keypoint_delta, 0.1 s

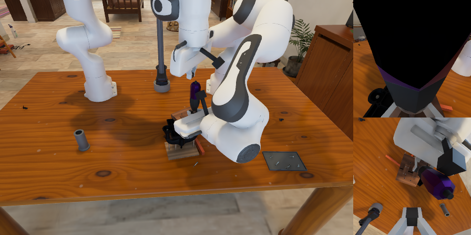R 52 329 642, 0 100 0, -56 0 -83, 0. L 67 461 604, -45 18 88, 88 -9 47, 11. Camera 669, 1 63 78, 100 -1 0

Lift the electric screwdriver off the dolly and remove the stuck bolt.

L500500500496501497504500501
